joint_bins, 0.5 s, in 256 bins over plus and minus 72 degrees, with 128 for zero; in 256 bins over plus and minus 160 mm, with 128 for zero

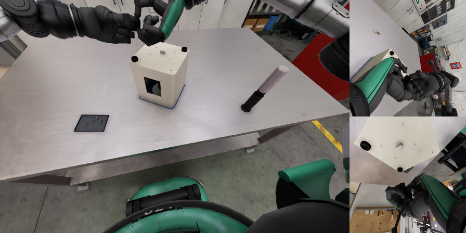R joints 109 45 -85 90 138 -62 153, 563 1 307, 23 97 0, -39 9 -92, 9, tips 17 29 106, 18 62 108, 7 44 65, -10 42 58, -21 40 53. L joints 97 50 -81 100 135 -30 61, 562 -13 310, -27 -96 0, -87 24 42, 20, tips 17 -22 106, 17 -71 107, 6 -44 74, -10 -40 66, -21 -39 59. Torso joints 175. Base. Camera 167 -18 443, 51 -15 -84, -22 -98 5

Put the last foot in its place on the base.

127 126 133 119 123 109 88 15 128 128 128 128 128 128 128 128 128 128 128 128 128 128 128 127 129 129 128 129 127 127 54 128 128 128 128 128 128 128 128 128 128 128 128 128 128 128 128 128 128 128
